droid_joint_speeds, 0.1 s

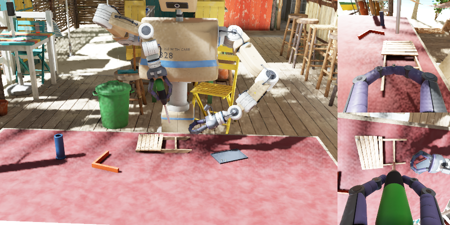R joints 119 15 -111 112 -53 17 101, 347 -63 267, 3 24 -97, 1 97 24, 28, tips 0 -22 145, 0 23 146. L joints 42 38 -69 85 -39 23 124, 357 61 104, 0 -91 -41, -100 -2 6, 0, tips 0 6 130, 0 -6 130. Torso joints 540. Base. Camera 1936 50 828, -93 -5 -37, -5 100 0

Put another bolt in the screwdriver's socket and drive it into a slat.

[0.00, 0.00, 0.00, 0.00, 0.00, 0.00, 0.00, 0.90, 0.000, 0.000, 0.000, 0.000, 0.000, 0.000, -0.16, -0.51, -0.04, -0.46, 0.26, 0.25, -0.35, 1.00, 0.000, 0.000, 0.000, 0.000, 0.000, 0.000, 0.000, 0.000, 0.000, 0.00]
